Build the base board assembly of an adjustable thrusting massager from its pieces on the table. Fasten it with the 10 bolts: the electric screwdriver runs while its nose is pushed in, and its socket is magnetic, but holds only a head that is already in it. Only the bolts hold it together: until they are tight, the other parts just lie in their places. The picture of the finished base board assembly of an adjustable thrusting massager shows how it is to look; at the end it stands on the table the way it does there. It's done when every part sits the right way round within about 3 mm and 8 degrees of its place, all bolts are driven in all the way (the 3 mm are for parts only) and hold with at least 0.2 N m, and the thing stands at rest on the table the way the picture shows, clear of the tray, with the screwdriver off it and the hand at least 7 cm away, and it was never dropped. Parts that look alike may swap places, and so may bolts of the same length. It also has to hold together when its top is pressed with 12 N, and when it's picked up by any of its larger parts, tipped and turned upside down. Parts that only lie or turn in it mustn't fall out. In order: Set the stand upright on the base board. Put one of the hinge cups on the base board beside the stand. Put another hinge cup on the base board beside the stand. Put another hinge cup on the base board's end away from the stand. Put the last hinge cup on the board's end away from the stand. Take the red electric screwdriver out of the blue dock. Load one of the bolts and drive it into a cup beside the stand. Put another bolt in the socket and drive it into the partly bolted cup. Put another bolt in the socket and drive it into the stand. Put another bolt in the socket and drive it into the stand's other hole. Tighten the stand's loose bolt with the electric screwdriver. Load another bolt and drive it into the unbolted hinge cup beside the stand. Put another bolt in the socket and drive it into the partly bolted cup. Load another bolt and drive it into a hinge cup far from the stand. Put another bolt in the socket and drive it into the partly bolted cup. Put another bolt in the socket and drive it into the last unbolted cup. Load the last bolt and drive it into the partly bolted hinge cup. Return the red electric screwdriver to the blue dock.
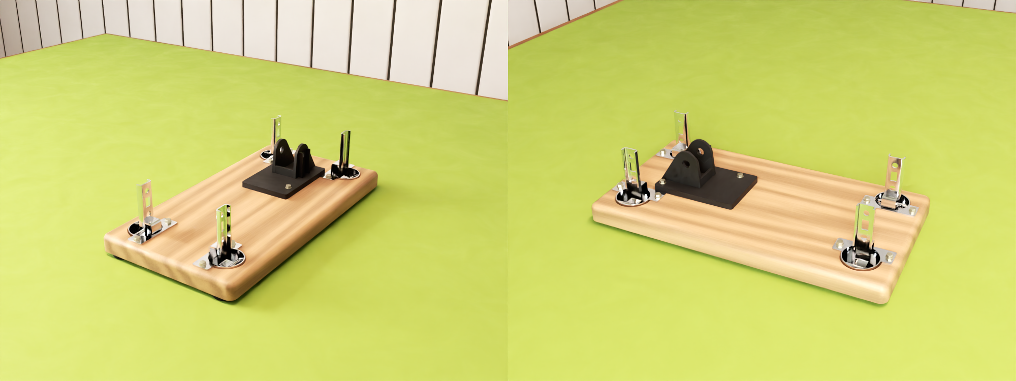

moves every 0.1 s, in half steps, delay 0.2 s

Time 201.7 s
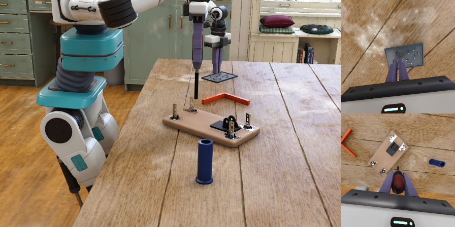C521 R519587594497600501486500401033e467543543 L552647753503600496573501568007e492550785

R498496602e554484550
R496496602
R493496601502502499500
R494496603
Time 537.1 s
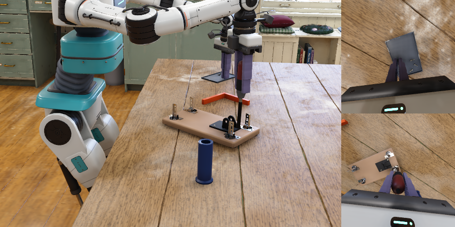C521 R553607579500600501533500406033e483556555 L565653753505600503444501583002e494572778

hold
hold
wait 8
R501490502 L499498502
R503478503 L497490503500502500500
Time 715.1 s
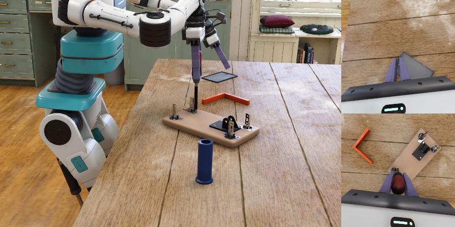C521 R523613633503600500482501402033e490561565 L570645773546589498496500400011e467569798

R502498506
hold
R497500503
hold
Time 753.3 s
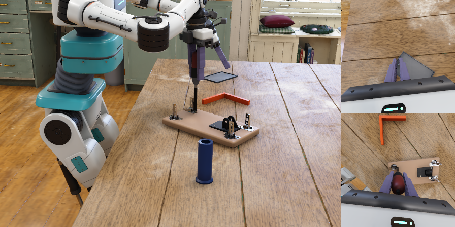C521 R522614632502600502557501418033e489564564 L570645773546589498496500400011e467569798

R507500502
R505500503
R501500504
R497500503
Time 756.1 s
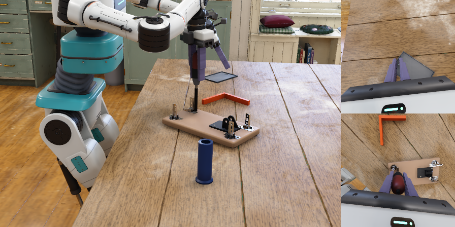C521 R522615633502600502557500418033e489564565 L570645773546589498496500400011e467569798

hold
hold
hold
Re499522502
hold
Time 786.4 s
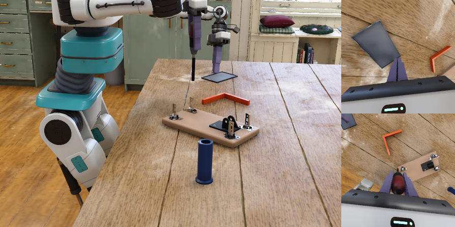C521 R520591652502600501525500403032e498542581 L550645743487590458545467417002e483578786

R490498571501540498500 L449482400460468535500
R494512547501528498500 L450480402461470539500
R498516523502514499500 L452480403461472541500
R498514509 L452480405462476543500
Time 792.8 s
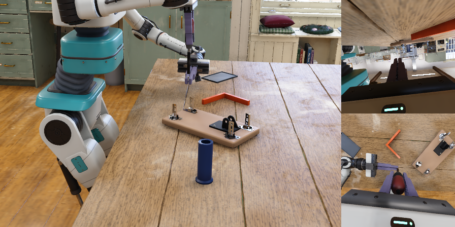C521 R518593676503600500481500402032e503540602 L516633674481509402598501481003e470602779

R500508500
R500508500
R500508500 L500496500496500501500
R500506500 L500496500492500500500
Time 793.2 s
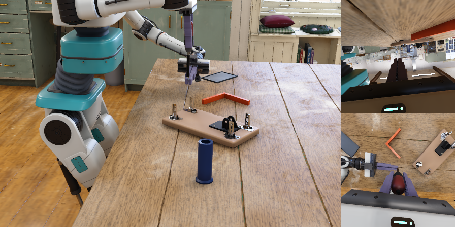C521 R517596676503600500482500402032e503541602 L516633674481509402598501481003e470602779

L499496498490500501509
L498496499492500502500
R498502501
R499502502
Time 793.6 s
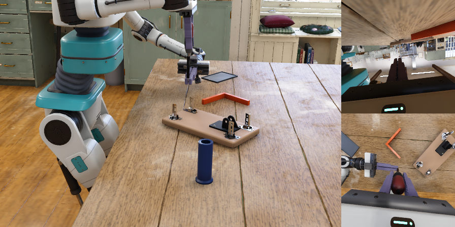C521 R517597676503600500482500402032e503542602 L516633674481505402598500481003e469604778

R499502504
R501502504
R501504504
R501508502
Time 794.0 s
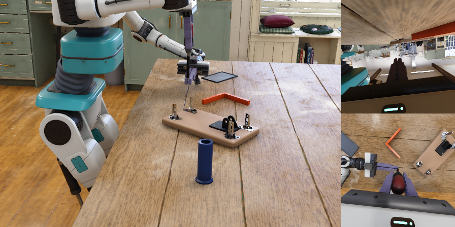C521 R517597676503600499482500402032e503542603 L516633674481504402598501481003e469604777

R500512500
R500512500
R500510500
R500510500 L502496499
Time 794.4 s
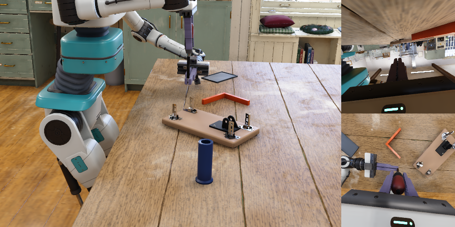C521 R518598676503600499482500402032e503542603 L516633674481504402598501481003e469604777

hold
R501506502
R499502504 L500496500500500500509
R499498502
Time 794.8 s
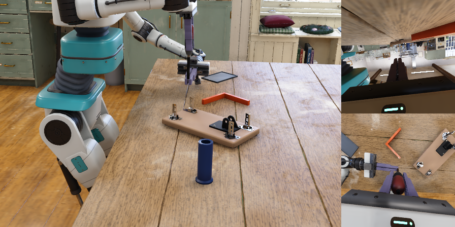C521 R518599676503600500482500402032e503542602 L516633674481504402598501481003e469604777

R500500500500500500500 L500502500500500500500
hold
hold
hold
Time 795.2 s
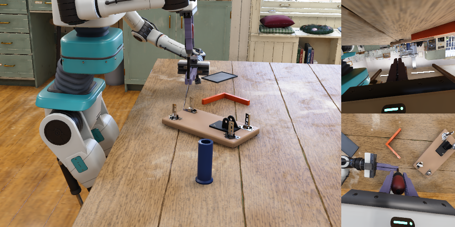C521 R518598676503600499482500402032e503542603 L516633674481505402598500481003e470604777

hold
L500498500
hold
L500498500498500501500
R499498498 L500496500496500501500
R499494498 L498494499496500501500
R499492498 L498494501
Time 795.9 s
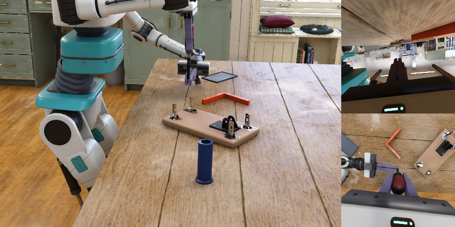C521 R518598676503600499482500402032e503542603 L516633674481505402598501481003e469604777

R498492501
hold
R500496500 L500502500
hold
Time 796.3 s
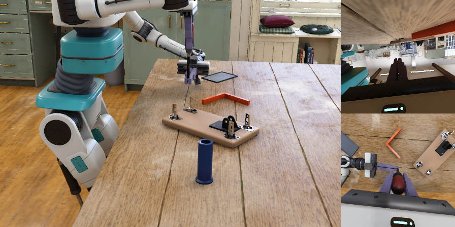C521 R518597676503600499482500402032e503542603 L516632674481503402598501481003e469604777

R500496500
hold
hold
hold
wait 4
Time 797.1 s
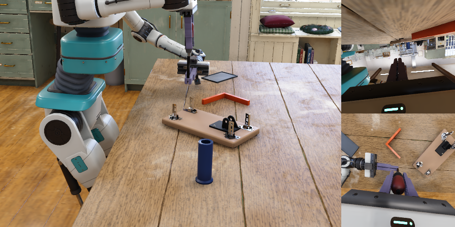C521 R518597676503600499482500402032e503542603 L516632674481503402598501481003e469604777

hold
hold
R500498500
R500502500 L500500500500500500515
L500502500500500500513
hold
L500498500
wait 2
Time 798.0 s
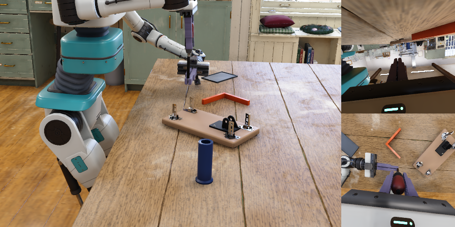C521 R518597676503600499482500402032e503542603 L516633674481503402598501481008e469604777

hold
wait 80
L501500502
R499492496 L502500508
R496486486 L505500511503500505500
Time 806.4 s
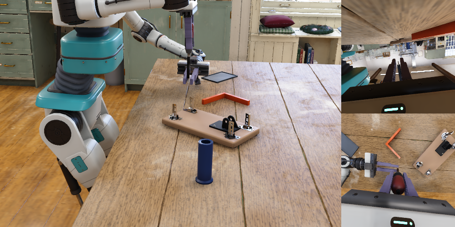C521 R518597676503600499482500402032e503542603 L516633674481503402598501481016e469604777

R495484464 L509498502513500517500
R493486440 L512498484525500531500
R493492417 L516498457537498546500
R493498403 L518500435546494558494
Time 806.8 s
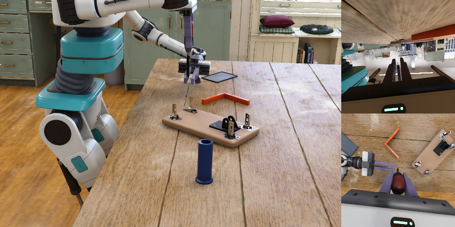C521 R517595672503600499482500402032e502541599 L517632676480506402598508481016e471602778

R491502401 L518500425552488563500
R491506411500500500500 L520500425555484562500
R492514432 L520498425557480561500
R496524453 L519498423559474559500
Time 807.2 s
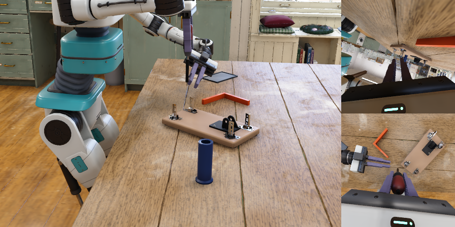C521 R515595652503600500482500402032e498542579 L521631662477529407586551495016e485595773

R498536476 L519498423560468555500
R500544492 L520498425561464550500
R499544498 L520500427560460546500
R500540500 L521502430558458541500
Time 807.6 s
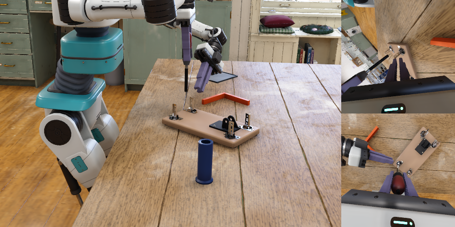C521 R514601641504600500482500402032e493546569 L526630644473557422552576537009e504583756

R500530500 L517508440552462532500
R500518500 L512514451541470524500
R500508500 L507528471524480514500
L503540487512490505500
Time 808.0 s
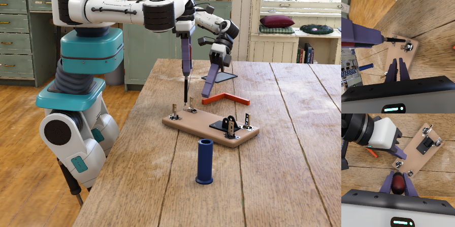C521 R514610641503600499482500402032e493551568 L531631628471578444512561578009e514571729

R499498502 L501544498
L499540498
L500532500
L501522502
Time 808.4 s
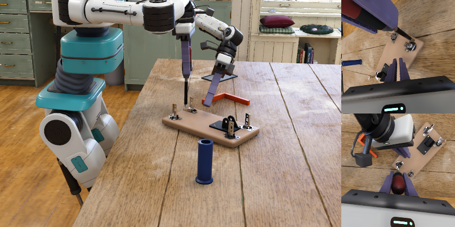C521 R514611641504600500482500402032e493552568 L532639624470582452500551586009e513571717

L501514502
L500508500
hold
hold
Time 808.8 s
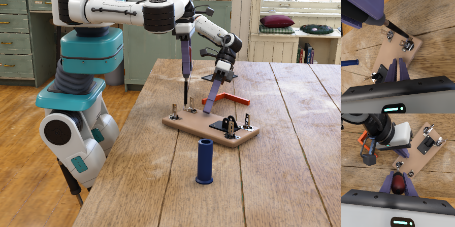C521 R514611641504600500482500402032e493552568 L532644624470582451501551586009e512574717

hold
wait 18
R501506498
R503512497501502502500
R505510497
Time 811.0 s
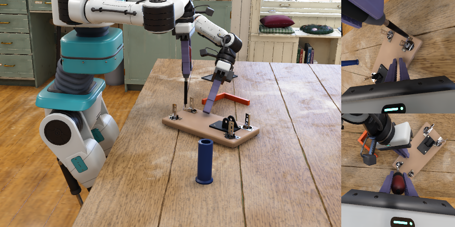C521 R514611641504600500482500402032e493552568 L532644624470582451501551586009e512574716

R506506498
R502502501
R501502504
R499502502
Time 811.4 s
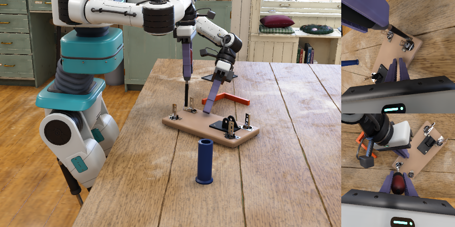C521 R515613640503600500481500402032e492553568 L532644624470582451501551586009e512574716

R496500501
R495500497
hold
R501500496
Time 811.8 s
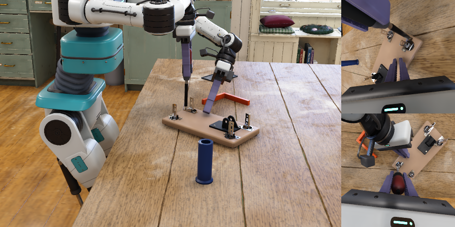C521 R514613641503600500481500402032e493553568 L532644624470582451501551586009e512574716

R503500495
R503500497
R504500499
R502500501
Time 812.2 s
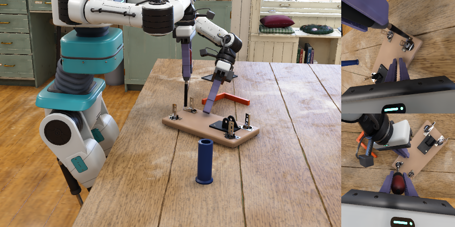C521 R515613640503600500481501402032e492553567 L532644624470582451501551586009e512574716

R502500501
R501500502
R499500502
hold
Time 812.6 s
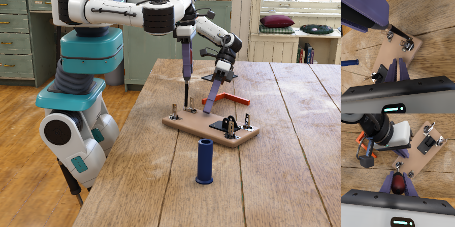C521 R515613640503600500481500402032e492553568 L532644624470582451501551586009e512574716

R498500501
R499500498
hold
R501500498
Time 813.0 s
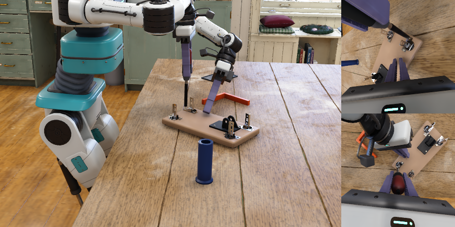C521 R514613641503600500481500402032e493553568 L532644624470582451501551586009e512574716

hold
hold
R502500499
hold
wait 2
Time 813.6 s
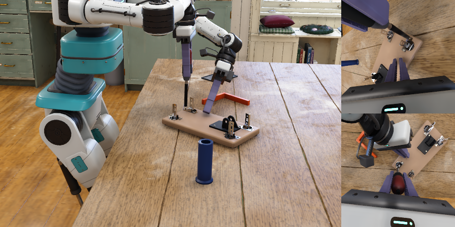C521 R515613640503600500481501402032e492553568 L532644624470582451501551586009e512574716

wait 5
Re499550504
hold
hold
R501500502499498498500
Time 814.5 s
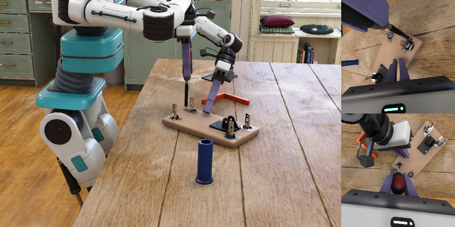C521 R515613640503600500481501402032e492558568 L532644624470582451501551586009e512574716

hold
hold
hold
hold
